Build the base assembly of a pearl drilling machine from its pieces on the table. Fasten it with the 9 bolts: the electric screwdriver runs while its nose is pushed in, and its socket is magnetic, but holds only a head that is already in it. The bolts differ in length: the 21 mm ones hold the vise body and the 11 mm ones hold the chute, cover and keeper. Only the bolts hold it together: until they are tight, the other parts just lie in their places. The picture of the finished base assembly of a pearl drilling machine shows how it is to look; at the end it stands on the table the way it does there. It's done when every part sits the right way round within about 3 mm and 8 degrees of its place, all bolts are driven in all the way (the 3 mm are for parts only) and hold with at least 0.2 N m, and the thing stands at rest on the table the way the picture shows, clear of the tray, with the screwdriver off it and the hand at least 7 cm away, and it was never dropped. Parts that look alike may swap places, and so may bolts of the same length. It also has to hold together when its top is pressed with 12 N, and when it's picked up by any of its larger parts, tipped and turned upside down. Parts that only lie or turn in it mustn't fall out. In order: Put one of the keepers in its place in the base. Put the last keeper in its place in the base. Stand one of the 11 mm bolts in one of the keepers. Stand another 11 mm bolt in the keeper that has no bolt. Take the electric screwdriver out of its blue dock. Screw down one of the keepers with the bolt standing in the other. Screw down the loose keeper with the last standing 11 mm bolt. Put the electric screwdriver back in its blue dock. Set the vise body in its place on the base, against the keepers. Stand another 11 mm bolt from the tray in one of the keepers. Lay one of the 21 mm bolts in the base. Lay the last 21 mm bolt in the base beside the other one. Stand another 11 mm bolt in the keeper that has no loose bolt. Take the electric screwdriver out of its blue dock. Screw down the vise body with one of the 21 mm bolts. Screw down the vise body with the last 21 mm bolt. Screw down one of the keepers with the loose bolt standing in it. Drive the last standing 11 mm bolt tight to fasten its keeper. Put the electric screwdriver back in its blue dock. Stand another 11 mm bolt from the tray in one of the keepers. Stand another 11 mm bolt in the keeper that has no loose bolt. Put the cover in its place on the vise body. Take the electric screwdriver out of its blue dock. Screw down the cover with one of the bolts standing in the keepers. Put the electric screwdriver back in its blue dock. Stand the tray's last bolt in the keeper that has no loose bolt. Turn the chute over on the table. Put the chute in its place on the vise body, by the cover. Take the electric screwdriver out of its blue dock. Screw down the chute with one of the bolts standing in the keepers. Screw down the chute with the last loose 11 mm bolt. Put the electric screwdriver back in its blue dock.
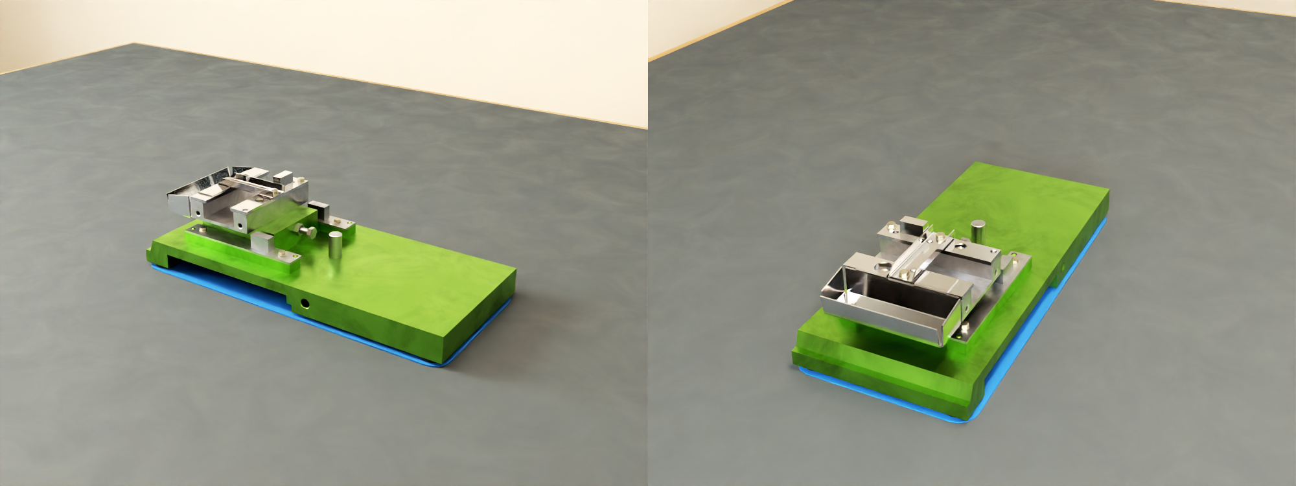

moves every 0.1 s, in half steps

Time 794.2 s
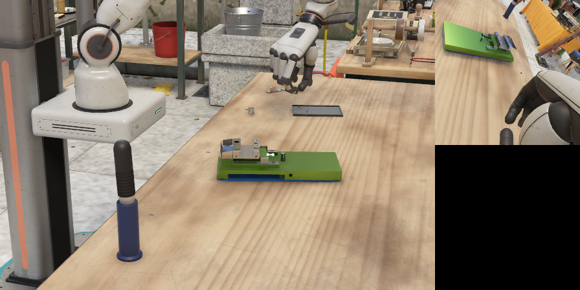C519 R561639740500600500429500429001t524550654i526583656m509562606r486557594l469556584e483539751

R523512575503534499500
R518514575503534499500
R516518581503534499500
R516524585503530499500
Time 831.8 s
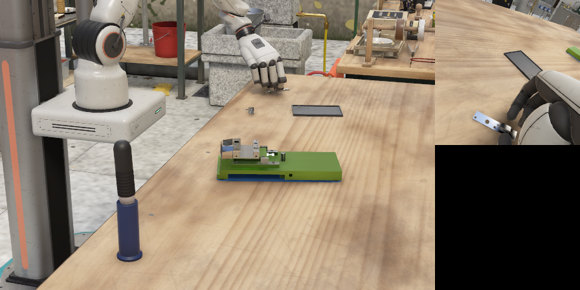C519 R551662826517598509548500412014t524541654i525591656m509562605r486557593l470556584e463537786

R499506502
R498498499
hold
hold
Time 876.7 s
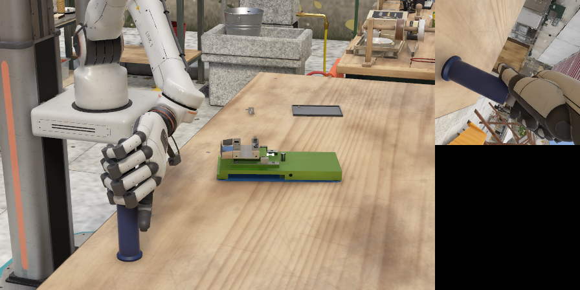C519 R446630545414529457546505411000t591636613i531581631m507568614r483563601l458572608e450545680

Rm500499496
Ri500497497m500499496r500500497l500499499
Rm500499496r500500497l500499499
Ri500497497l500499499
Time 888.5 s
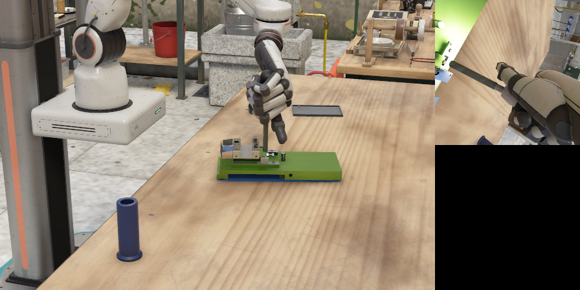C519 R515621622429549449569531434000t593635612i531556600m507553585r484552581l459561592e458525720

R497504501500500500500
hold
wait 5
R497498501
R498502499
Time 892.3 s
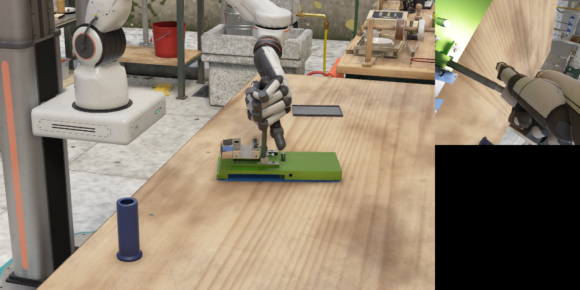C519 R515624621429549449569531434000t593635612i531555599m508552584r483551580l459560591e460525719

hold
Ri500500496
R497498503
R494498504
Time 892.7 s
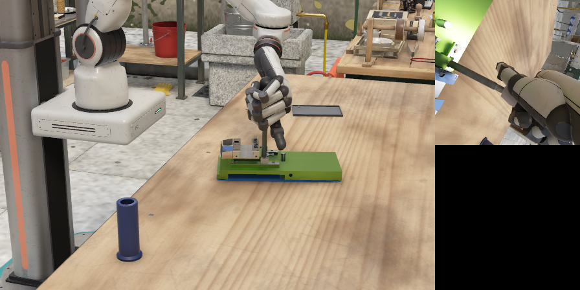C519 R515625622429549449569531434000t593635612i531555599m508552584r483551580l459560591e460525719

R494498504
Rl500500499
R497498503
R498498504
hold
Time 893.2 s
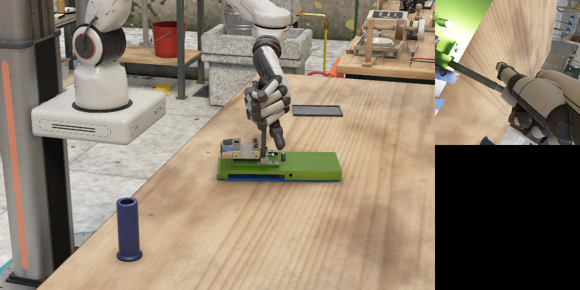C519 R514625622429549449569531434000t593635612i531555599m508552584r483551580l459560591e459525720

R500498504
hold
hold
hold
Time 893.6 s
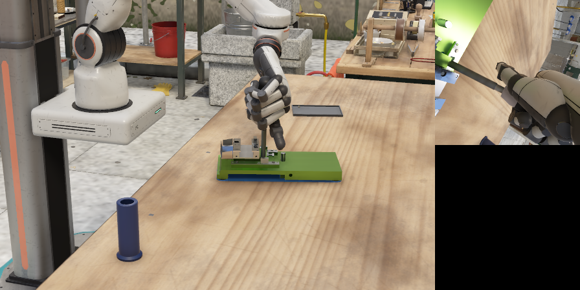C519 R514624622429549449568531434000t593635612i531555599m508552584r483551580l459560591e459525720

hold
hold
hold
hold
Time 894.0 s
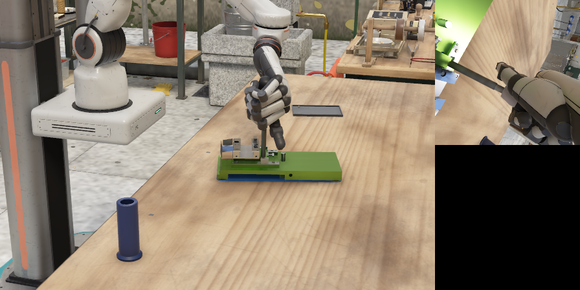C519 R514624622429549449568531434000t593635612i531555599m508552584r483551580l459560591e459525720

R498498506500498500500
R498490514489498500500
R498484525478500501500
R500482530473498502500
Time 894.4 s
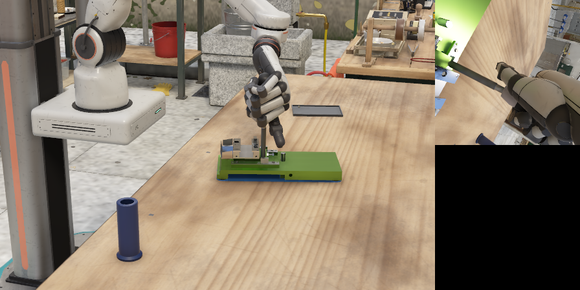C519 R514623624429544445568525431000t593635612i531555599m508552584r483551580l459560591e459525722

R500486530473498502500
R498486532473498502500l500500499
R499488532473500502500
R499492532472500504500r500501497
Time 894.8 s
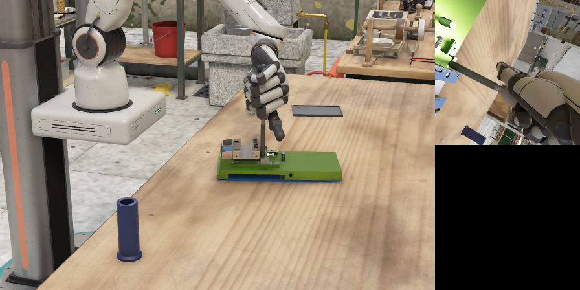C519 R514619630429532437569510428000t593635612i531555599m508552584r483551580l459560591e461525725

R501494529474500504500
R500494515486500503500m500501497
Rl500500499
Rm499501496
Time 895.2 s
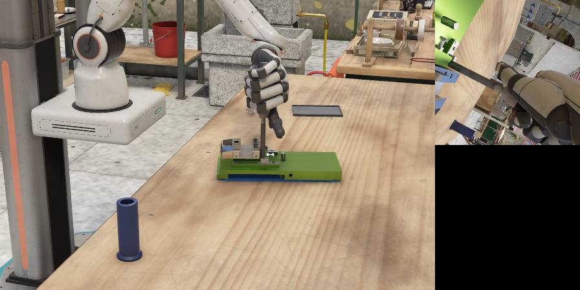C519 R515618634429523434569503427000t594635612i531555598m508552584r484551579l459560590e465526726

R498498499500500500500i500500496
hold
Rl500500499
hold
hold
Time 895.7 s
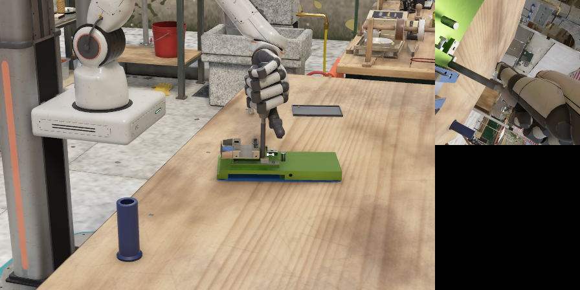C519 R515618634429523433569503428000t594635612i531554598m507552583r484551579l460560590e465526726

hold
hold
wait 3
R498502499
R498504499
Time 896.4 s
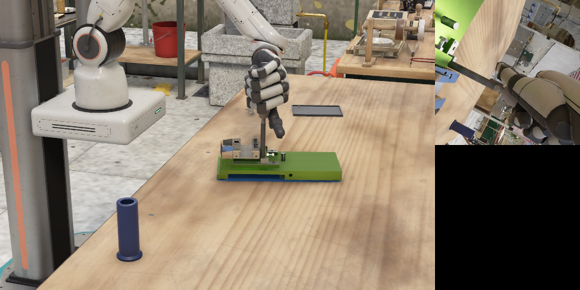C519 R515618633429523433569503428000t594635612i531554598m507552583r484551579l460560590e465526726

R496506500l500500499
hold
hold
hold
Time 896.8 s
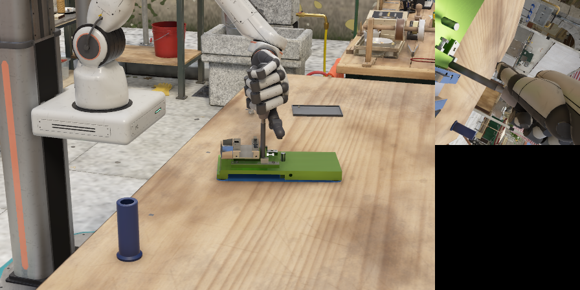C519 R514618634429524434569502428000t594635612i531554598m507552583r484551579l460559590e465526726

R498504499
hold
hold
hold
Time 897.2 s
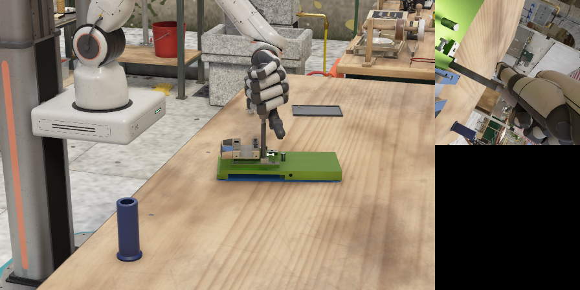C519 R515619633429524434569502428000t594635612i531554598m507552583r484551579l460559590e465526726

hold
hold
hold
R497502501
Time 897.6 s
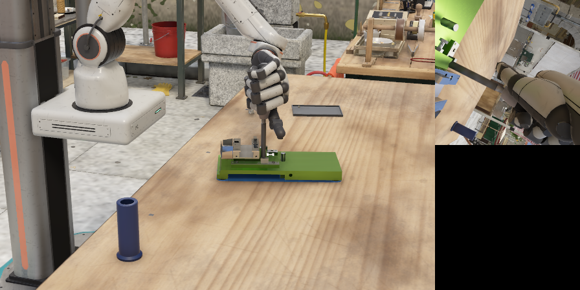C519 R515619633429525434569502428000t594635612i531554598m507551583r484551579l460559590e465526726

R497498501
R496494500i500500496
hold
R498498499
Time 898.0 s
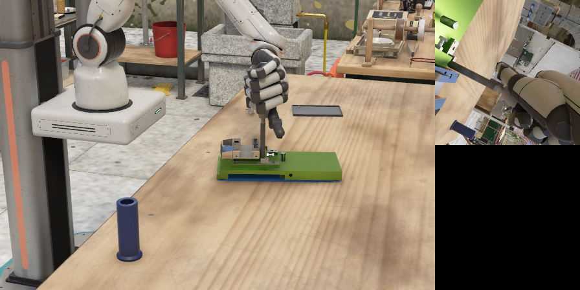C519 R514618633429524434569503427000t594635612i531554597m507551583r484551579l460559590e464526726

R499498497r499501497
hold
Rm500501496
R497498501
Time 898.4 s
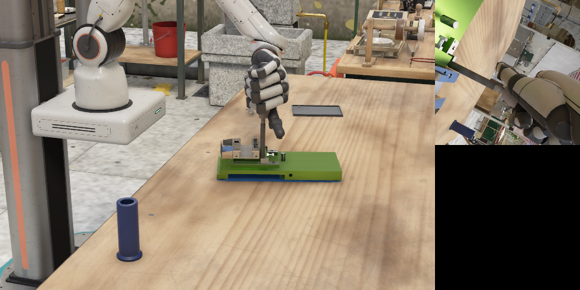C519 R514618633429523434569503428000t594635612i531554597m507551582r483550578l460559590e465526726

Rl500500498
hold
hold
hold
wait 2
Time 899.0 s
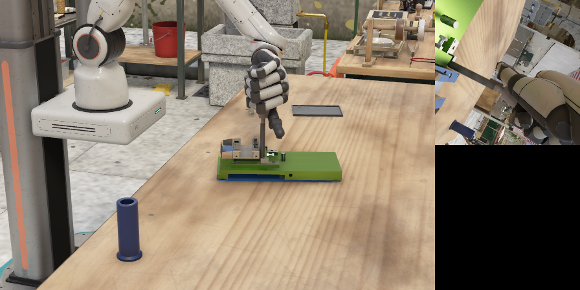C519 R514618633429523434569503427000t594635612i531554597m508551582r483550578l460559589e465526726

R498502499
R498504499
hold
R497504501i500500496
R497504501
hold
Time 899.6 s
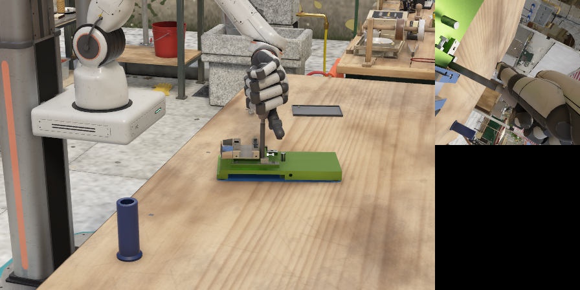C519 R514618633429524434569503428000t594635612i531553597m508551582r483550578l460559589e465526726

R497504501
hold
hold
hold
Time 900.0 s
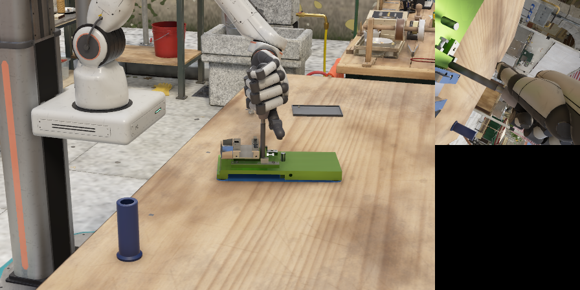C519 R514619633429524434569502428000t594635612i531553596m508551582r483550578l460559589e465526726

hold
hold
hold
hold
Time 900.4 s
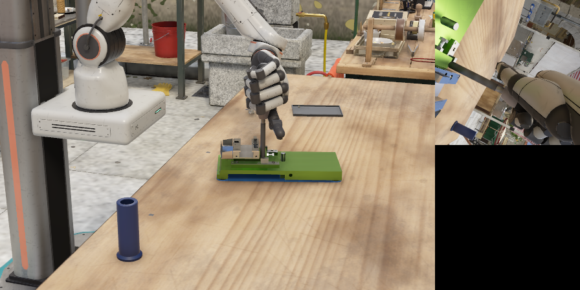C519 R514619633429524434569502427000t594635612i531553596m508551582r483550578l460559589e465526726

R498502499
R497498501
R497494501r500501497
R498494506
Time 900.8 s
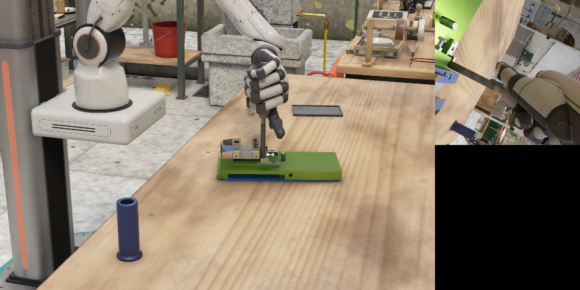C519 R514618633429524434569502427000t594635612i531553596m508551581r483550578l460559589e464526726

R498494506
R498496506l500500499
hold
hold
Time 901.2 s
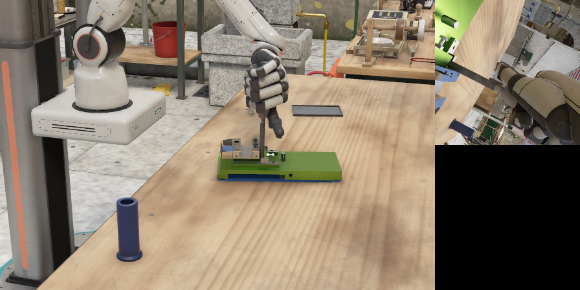C519 R514618634429522434569502427000t594635612i531553596m508551581r484550578l460558589e465526726

Rl500500498
hold
hold
hold
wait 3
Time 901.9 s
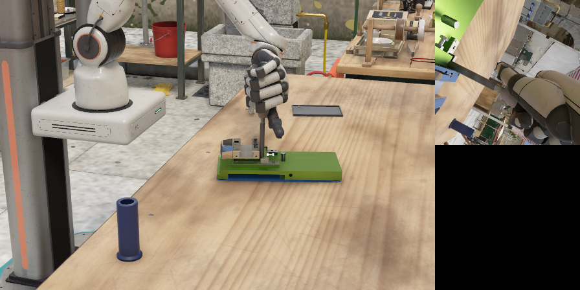C519 R514618634429522434568502427000t594635612i531553596m508551581r484550577l460558589e465526726

R498500499
R498504499
R498508499
hold
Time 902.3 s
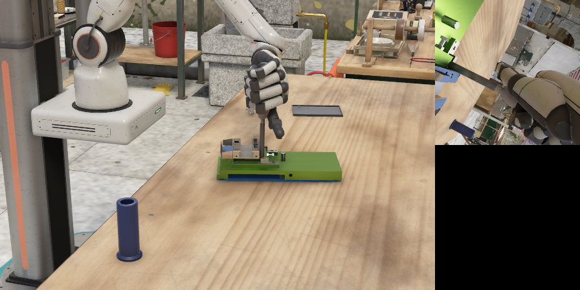C519 R514618634429523434569502427000t594635612i531553596m508551581r484550577l460558589e465527726

hold
R497504501
hold
hold
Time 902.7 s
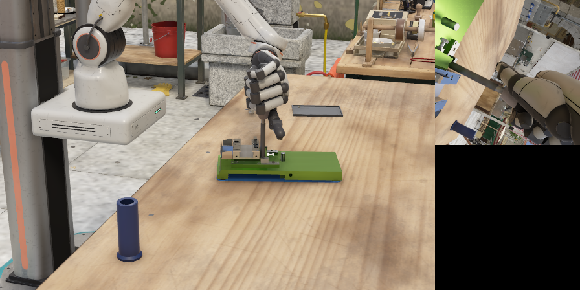C519 R514619633429524434569502427000t594635612i531553596m508551581r484550577l460558589e465527726

hold
hold
hold
hold
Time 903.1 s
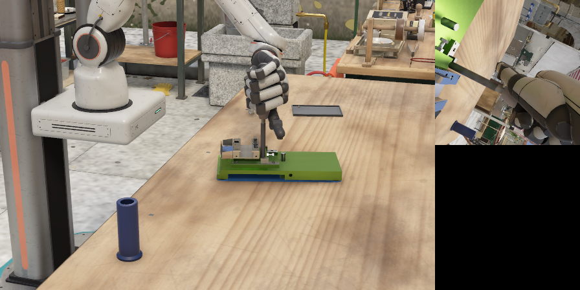C519 R514619633429524434569502427000t594635612i531553596m508551581r484550577l460558589e465527726

hold
hold
R497502503
R497490501
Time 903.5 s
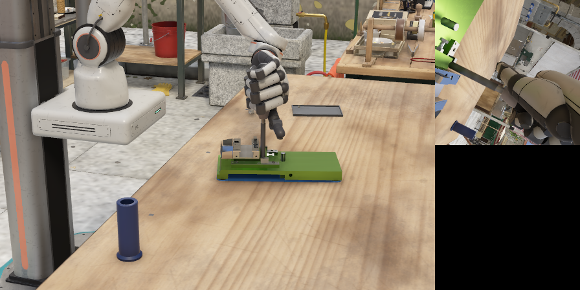C519 R514619634429524434569502427000t594635612i531553596m508551581r484550577l460558588e465526726

R497478501
R498470499
R501468498
R499478497
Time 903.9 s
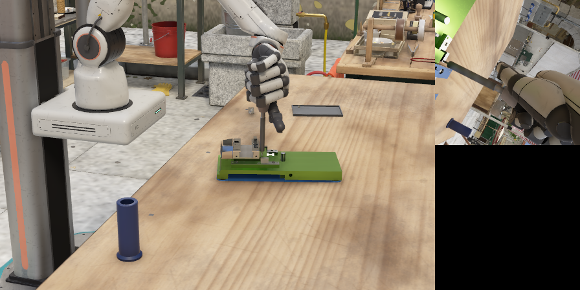C519 R515613633429523433569503428000t594635612i531553596m508551581r484550577l460558588e462525727

hold
hold
hold
hold
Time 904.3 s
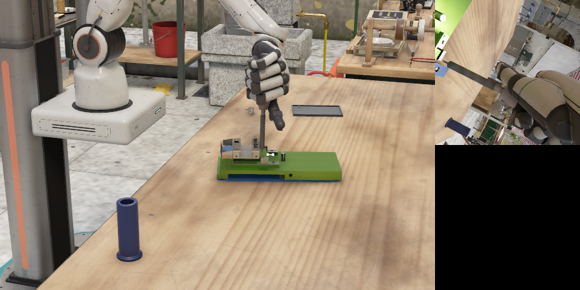C519 R515613633429523433569503427000t594635612i531553596m508551581r484550577l460558588e462525727

hold
hold
hold
hold
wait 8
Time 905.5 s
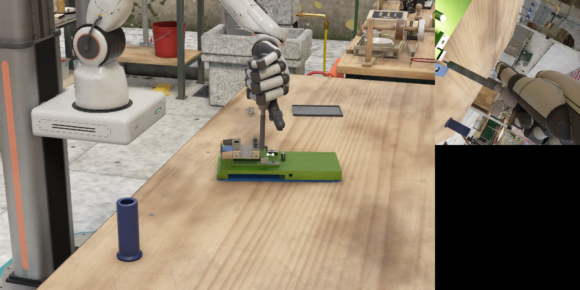C519 R515613633429523433569503427000t594635612i531553596m508551581r484550577l460558588e462525727

hold
hold
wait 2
R498490504503502499500
R495468511505508498500
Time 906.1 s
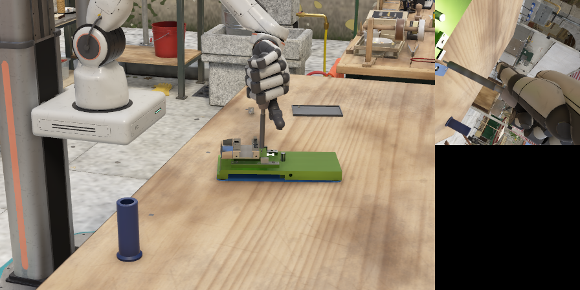C519 R514612634428523435568504427000t594635612i531553596m508551581r484550577l460558588e462525727

R490454518509514495500
R488460523516524494500
R484478528519530495500
R482490527520532493500
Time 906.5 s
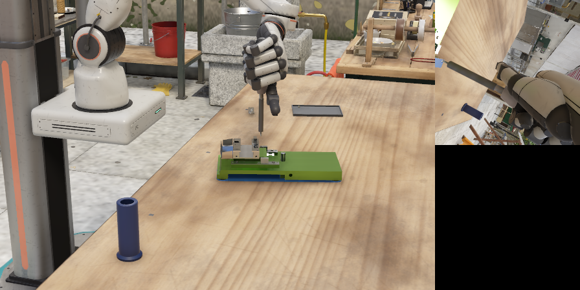C519 R511606640419532451554511417000t594635612i531553596m508551581r484550577l460558588e460523728

R479498528518534493500
R478506527518536493500
R477512529518534493500
R476516531516530492500i500500496
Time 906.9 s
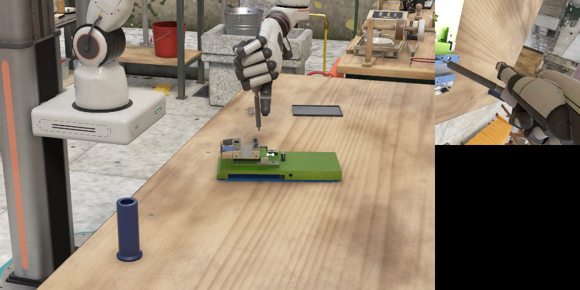C519 R506608648412541477533520408000t594635612i531553596m508551581r484550577l460558588e463525726

R481522531514524493500
R489524521509514495500
R495520511503506497500
hold
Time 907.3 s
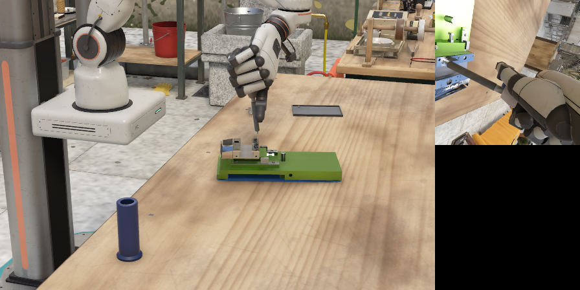C519 R504613652411544487525524406000t594635612i531553596m508551581r484550577l460558588e464526725

R497502501
hold
hold
hold
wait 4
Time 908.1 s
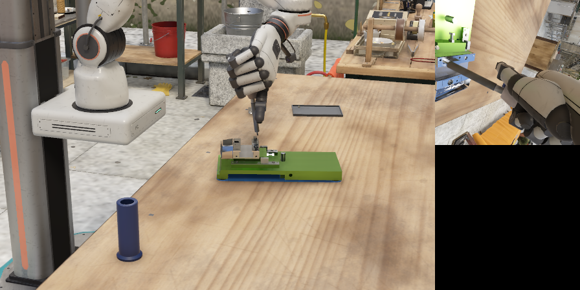C519 R504613652411544487525524406000t594635612i531553596m508551581r484550577l460558588e464526725

hold
hold
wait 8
R497498501
R496500500
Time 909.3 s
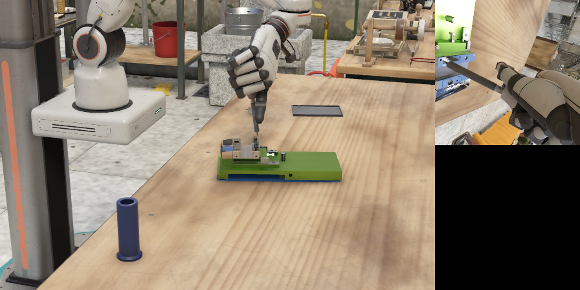C519 R504614652411544487525524406000t594635612i531553596m508551581r484550577l460558588e464526725

R496502500
R497502501
R499502502
R500502500
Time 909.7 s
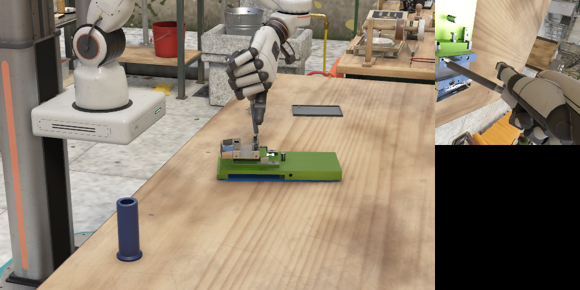C519 R504615652411544487525524406000t594635612i531553596m508551581r484550577l460558588e464526725

R498502499
R498500499
R498500499
R498500499
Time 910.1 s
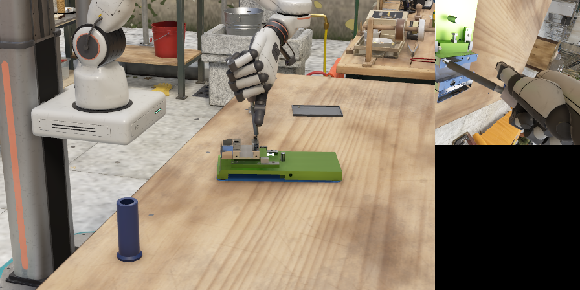C519 R504615652411544487525524406000t594635612i531553596m508551581r484550577l460558588e465527725

R498502499
R499502502
R499502502
R497498501
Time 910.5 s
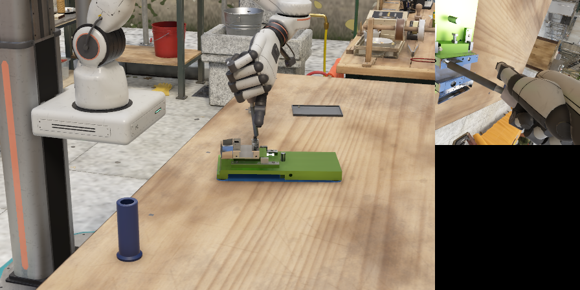C519 R504616652411544488525524406000t594635612i531553596m508551581r484550577l460558588e465527724

hold
hold
hold
hold
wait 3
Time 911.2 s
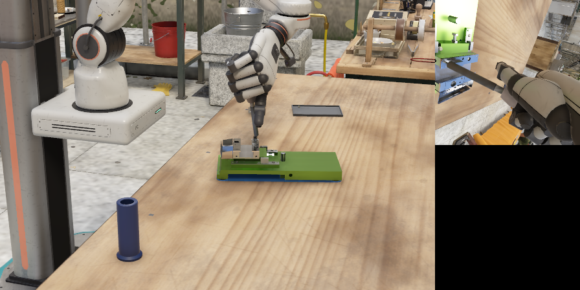C519 R504616652411544488525524406000t594635612i531553596m508551581r484550577l460558588e465527724

hold
hold
hold
hold
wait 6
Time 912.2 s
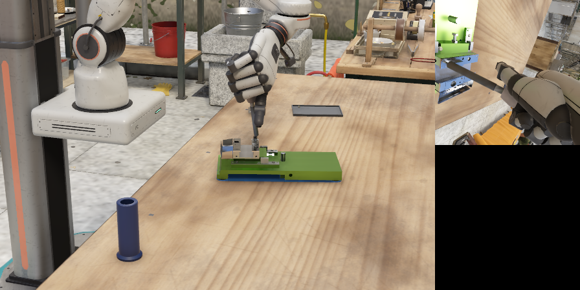C519 R504616652411544488525524406000t594635612i531553596m508551581r484550577l460558588e465527724

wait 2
R498498499
R496498498
hold
R496498498
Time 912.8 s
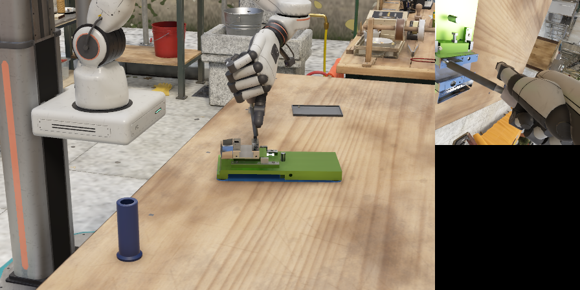C519 R503616652411544488525524406000t594635612i531553595m508551581r484550577l460558588e465527724

hold
R498498499
R498498499
R496498498
